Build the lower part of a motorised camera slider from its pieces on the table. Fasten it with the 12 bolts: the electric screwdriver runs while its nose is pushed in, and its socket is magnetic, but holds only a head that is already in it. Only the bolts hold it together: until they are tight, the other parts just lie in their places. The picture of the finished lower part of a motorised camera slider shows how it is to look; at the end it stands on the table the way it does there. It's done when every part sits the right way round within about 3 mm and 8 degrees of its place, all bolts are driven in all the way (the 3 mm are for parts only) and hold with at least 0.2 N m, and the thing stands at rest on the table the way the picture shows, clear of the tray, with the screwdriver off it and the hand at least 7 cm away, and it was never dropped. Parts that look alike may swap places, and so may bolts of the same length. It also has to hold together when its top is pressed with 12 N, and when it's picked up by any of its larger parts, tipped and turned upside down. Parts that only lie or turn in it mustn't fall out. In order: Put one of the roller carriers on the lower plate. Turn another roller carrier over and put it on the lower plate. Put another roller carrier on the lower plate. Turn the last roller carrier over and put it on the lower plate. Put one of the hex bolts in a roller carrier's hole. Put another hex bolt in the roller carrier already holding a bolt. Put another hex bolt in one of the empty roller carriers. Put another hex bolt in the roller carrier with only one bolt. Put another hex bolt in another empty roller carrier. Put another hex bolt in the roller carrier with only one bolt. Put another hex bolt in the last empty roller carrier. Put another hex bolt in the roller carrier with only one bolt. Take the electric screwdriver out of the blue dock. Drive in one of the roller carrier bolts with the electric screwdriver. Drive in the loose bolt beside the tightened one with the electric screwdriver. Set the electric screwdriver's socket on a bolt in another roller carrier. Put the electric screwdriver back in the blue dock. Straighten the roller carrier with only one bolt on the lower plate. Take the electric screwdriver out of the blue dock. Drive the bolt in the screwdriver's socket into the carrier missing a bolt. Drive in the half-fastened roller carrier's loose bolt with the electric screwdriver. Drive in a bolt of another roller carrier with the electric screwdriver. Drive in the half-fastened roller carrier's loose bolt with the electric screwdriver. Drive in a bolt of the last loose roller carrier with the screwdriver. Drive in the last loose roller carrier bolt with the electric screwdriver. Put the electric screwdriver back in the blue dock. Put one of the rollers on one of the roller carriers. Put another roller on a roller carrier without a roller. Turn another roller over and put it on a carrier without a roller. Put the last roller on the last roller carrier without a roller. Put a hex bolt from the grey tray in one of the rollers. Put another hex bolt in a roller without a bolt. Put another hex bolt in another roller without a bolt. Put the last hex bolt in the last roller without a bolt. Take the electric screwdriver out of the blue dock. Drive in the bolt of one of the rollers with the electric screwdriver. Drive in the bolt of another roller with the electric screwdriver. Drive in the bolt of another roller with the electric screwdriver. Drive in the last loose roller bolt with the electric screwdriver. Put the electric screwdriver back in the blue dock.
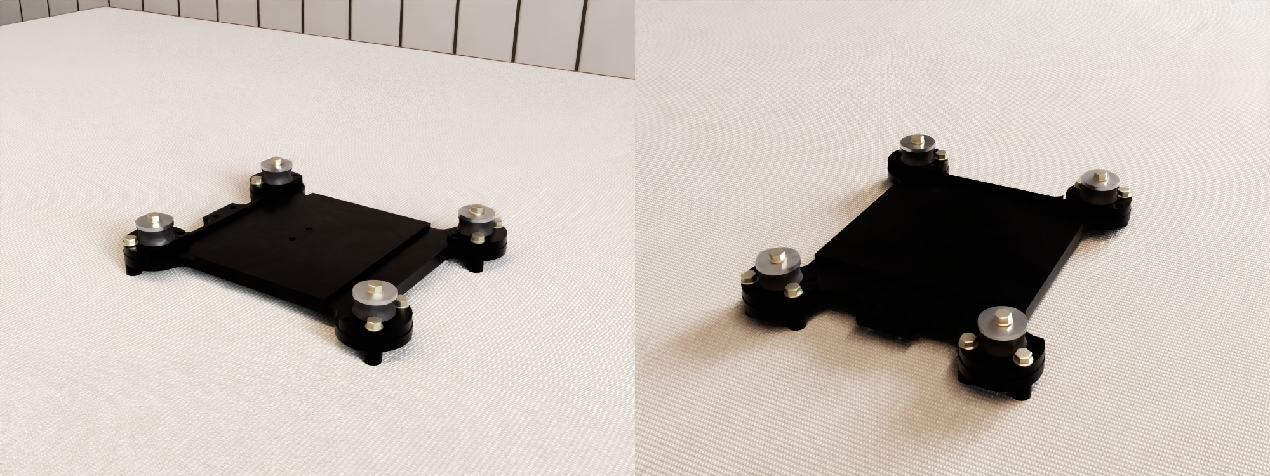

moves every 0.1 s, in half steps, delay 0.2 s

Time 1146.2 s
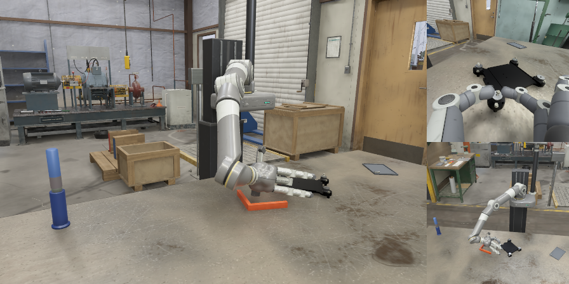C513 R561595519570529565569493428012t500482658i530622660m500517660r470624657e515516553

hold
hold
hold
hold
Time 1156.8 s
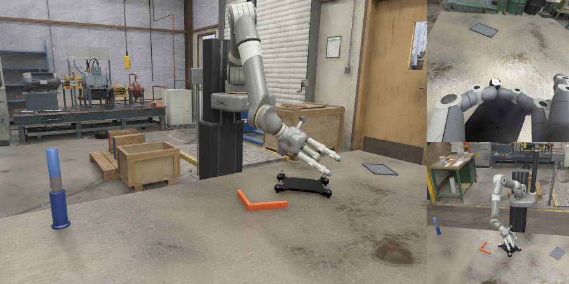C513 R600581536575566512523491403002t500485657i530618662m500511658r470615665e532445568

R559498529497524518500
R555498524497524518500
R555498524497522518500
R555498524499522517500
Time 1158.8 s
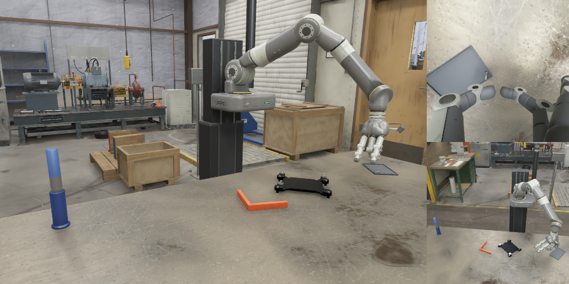C513 R672593568494599488430487429008t500483657i530624657m500514660r470625657e602464590

R504502502
hold
R499500498502500499500
hold
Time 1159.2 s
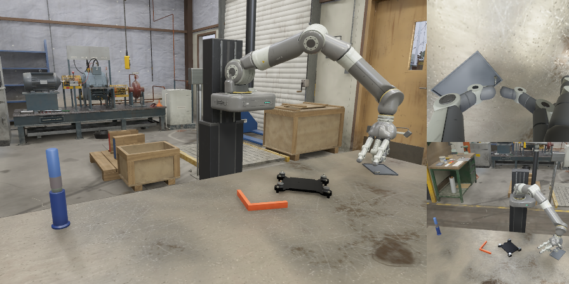C513 R675594570490599491427487433008t500483657i530624657m500514660r470625657e604467590

hold
hold
hold
hold
hold
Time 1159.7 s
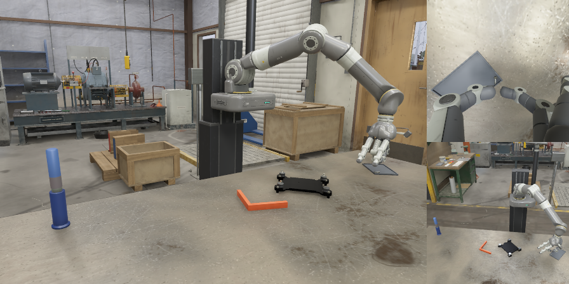C513 R675594569491599491427487432008t500483657i530624657m500514660r470625657e604467590

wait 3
R502510499e499514493
R505522496500498500500
R506528492e501534483
R506530492e499538477
R503526495e497532481
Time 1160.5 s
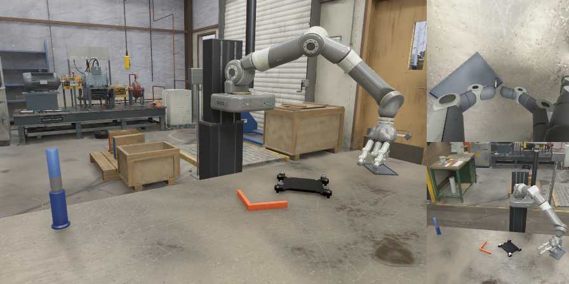C513 R676598569491599491428487432008t500483657i530624657m500514660r470625657e604472588

R502520499
R500516500e497518490
R500512500
R498508501e496510493
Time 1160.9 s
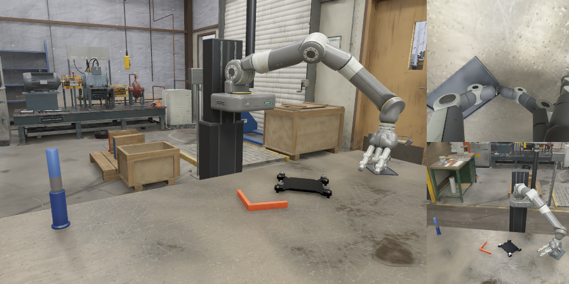C513 R677603568491599491428487432008t500483657i530624657m500514660r470625657e603478585

hold
hold
hold
R500500500t500502500m500498500
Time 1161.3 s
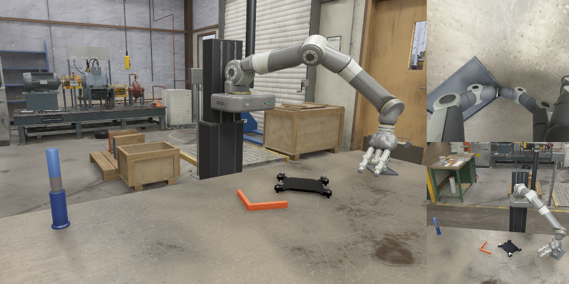C513 R677604568491599491428487432008t500483657i530624657m500514660r470625657e603479584

Rt500505500m500495500
hold
Rt500504500m500495500
Rt500500499m500499499
Ri500496503m500498498r500497502
Ri500494505r500496504
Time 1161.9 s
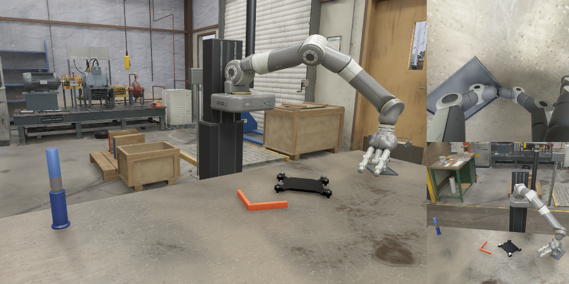C513 R677604568491599491428487432002t500486658i530624657m500511661r470625657e603479584

Rt500502499i500493506m500497499r500496504
Ri500495504r500494505
Ri500496503r500497503
Ri500497502
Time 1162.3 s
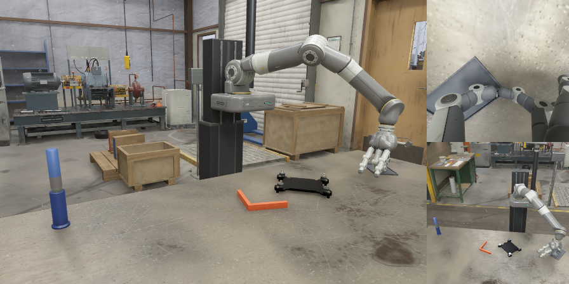C513 R677604568491599491428487432002t500486658i530619661m500511660r470622659e603479584

hold
hold
hold
R500494500i500498502m500496498r500501499
R500480500i500495503r500499500
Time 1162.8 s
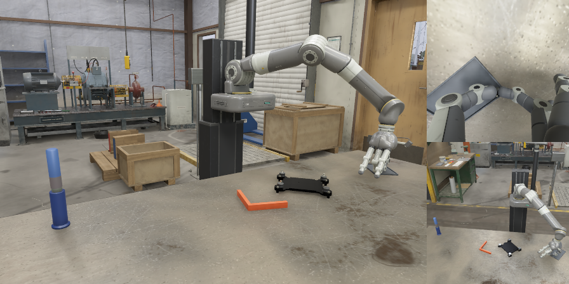C513 R677604568491599491428487432002t500486658i530615664m500511660r470617664e603479584

R492464494497494497500t500503498i500494504r500499501
R475452482492486491500i500494504r500499500
R454446468487478485500i500496503
R439448455483470480500i500496502r500501499
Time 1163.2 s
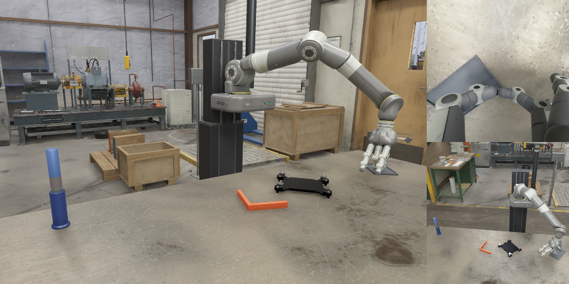C513 R674597566495599488431488428002t500486658i530609668m500511660r470613667e598471583

R429456447482464476500
R428464448485462473500
R433472455488466473500
R448484466492474478500
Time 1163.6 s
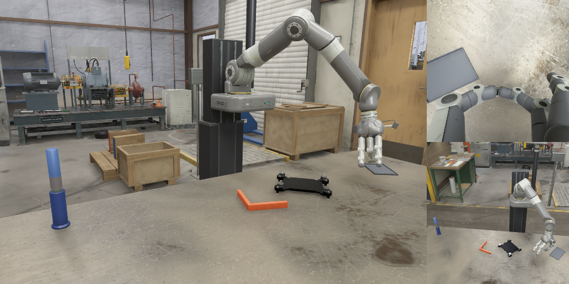C513 R660587555517596476450488414002t500486658i530605670m500511660r470610669e580451579

R461494473494482484500e469468503
R468498475497484487500i500500501
R467496476497484487500e449496477
R461498473496484485500
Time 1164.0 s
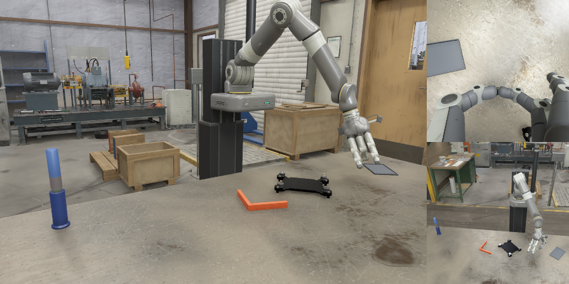C513 R651585549535591476464489407001t500486658i530606670m500511660r470610669e570443579

R461500470496482483500
R463502468497480481500e390540438
R463502468497478481500
R459502467496478480500i500500499
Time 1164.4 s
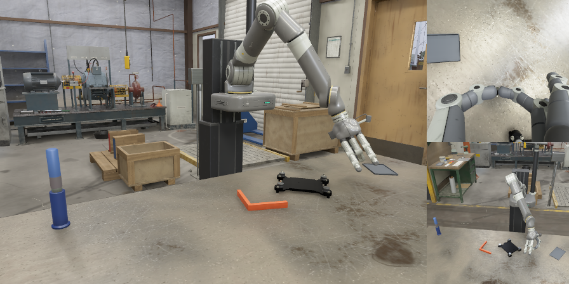C513 R643585543548585479476490403001t500486658i530606671m500511660r470610669e550447569

R452500462499476477500
R448500457499474474500
R444502453500472472500
R441504445503468469500
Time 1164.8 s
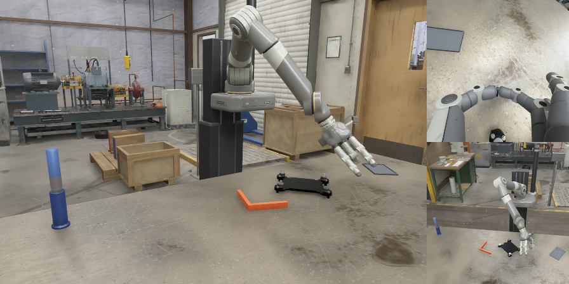C513 R633585535564576488493491401001t500486658i530605671m500511660r470610669e523460560

R435506442504466468500i500500501
R437508444505466469500
R439510447505468472500
R446514451506472474500i500499500
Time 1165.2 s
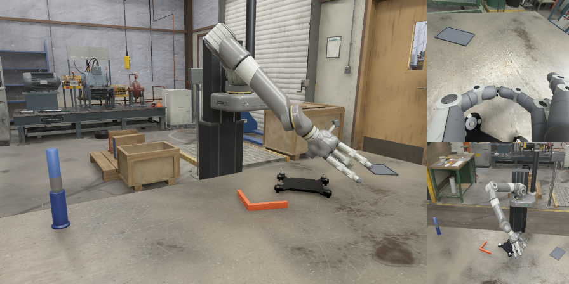C513 R621585525578562505513492401001t500486658i530606670m500511660r470610669e507472559

R450516456508474475500
R454516458509476477500
R459516461509478479500
R463518463509478482500
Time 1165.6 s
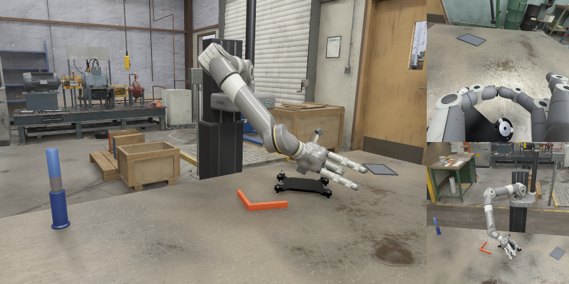C513 R608587515586543528535492406001t500486658i530605671m500511660r470610669e502494556

R466518466507480484500
R475514474507486486500
R484508484505490490500
R494502492
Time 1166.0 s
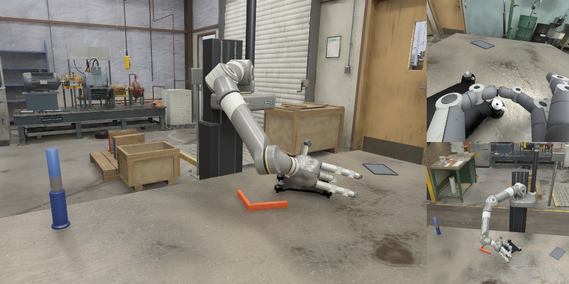C513 R600591509585531542547493412001t500486658i530605671m500511660r470610669e510512554

R502500496502498499500
hold
hold
R500500500
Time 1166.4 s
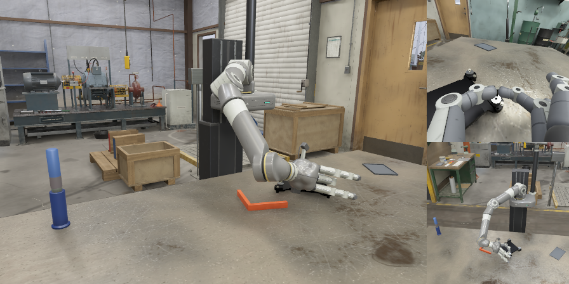C513 R599591508584529545549493413001t500486658i530605671m500511660r470610669e513515554

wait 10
Rm500497499
hold
hold
hold
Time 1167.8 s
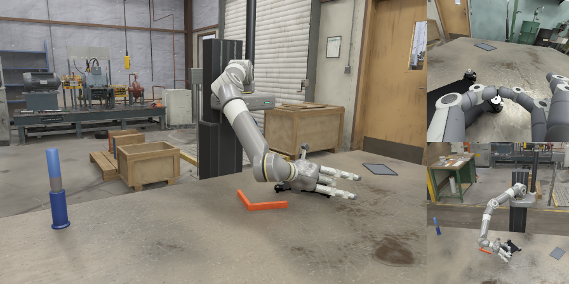C513 R599591508584529545549493413001t500486658i530605671m500511660r470610669e513515554

hold
R500504500
R498508501
R500508503
R501506502
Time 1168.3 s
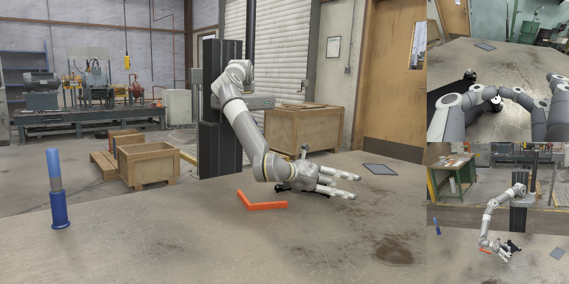C513 R599591508584529545549493413001t500486658i530605671m500511660r470610669e513516554

R500504500
hold
hold
hold
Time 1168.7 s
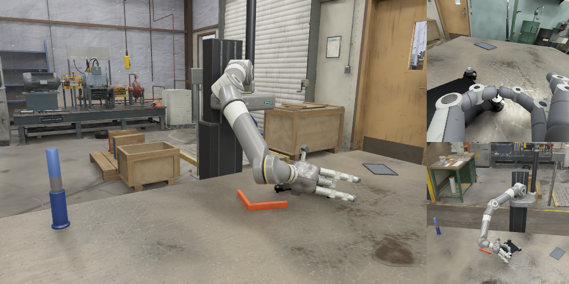C513 R599593508584529545549493413001t500486658i530605671m500511660r470610669e514517554

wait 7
R500502500
R500508500
R500512500
R501508502e494510500
hold
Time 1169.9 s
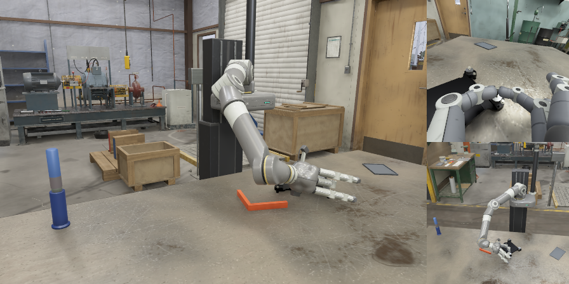C513 R599594508584529545549493413001t500486658i530605671m500511660r470610669e514518554

hold
hold
R500502500
Rr500505496
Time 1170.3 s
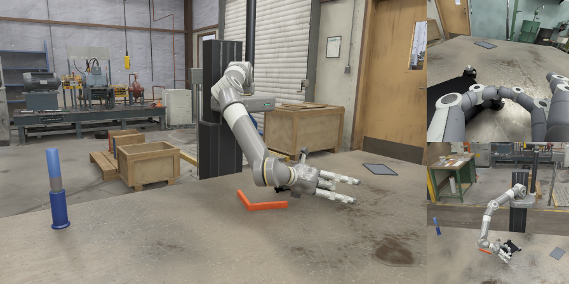C513 R599594508584529545549493413001t500486658i530605671m500511660r470610669e513519554

Rt500501499m500498499r500502499
Rt500499500m500501500r500501500
Rt500498500m500502500
Rt500497500m500503500
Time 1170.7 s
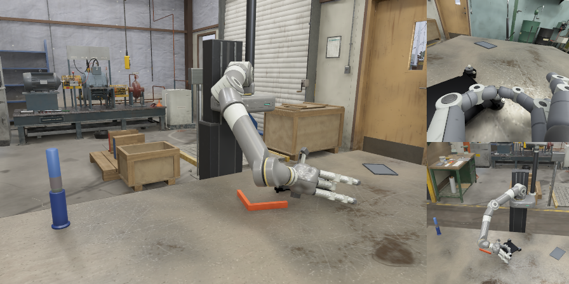C513 R599595508584529545549493413001t500486658i530605671m500511660r470610669e513519554

Rt500496500i500507496m500506500r500505496
Ri500512492r500507494
Ri500514491m500503500r500506496
Ri500512491r500513490
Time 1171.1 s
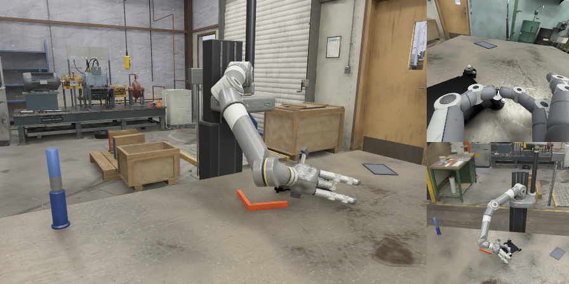C513 R599595508584529545549493413008t500483658i530608669m500515660r470611668e513519554

Ri500508493r500511491
Ri500504496r500509492
Ri500505496
Ri500505496
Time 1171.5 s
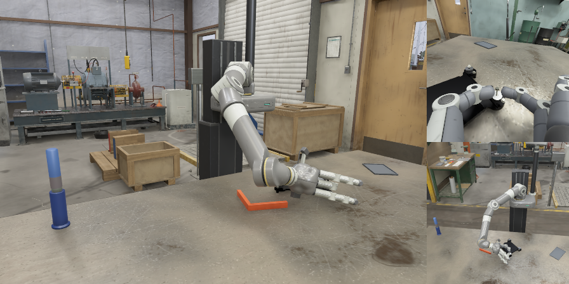C513 R599595508584529545549493413011t500482657i530620661m500516660r470621660e513519554

Ri500505496
hold
hold
hold
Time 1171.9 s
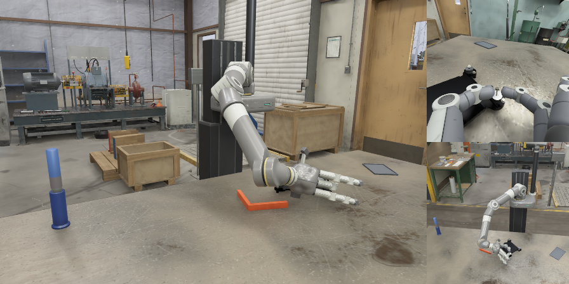C513 R599595508584529545549493413012t500482658i530624658m500516660r470624657e513519554

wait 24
R500492500
R500476500
R501468502494498508500
R503470503485496523500
R507480505478496537500
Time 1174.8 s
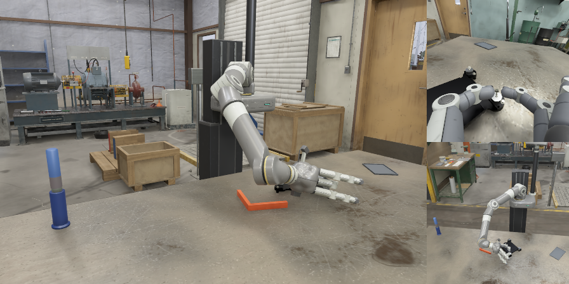C513 R599592508584529545549493413012t500482658i530625657m500516660r470624657e512517554

R508492506474494543500
R508500506472492544500t500505500m500495500
R507502505469494544500
R508502506468494546500m500495500
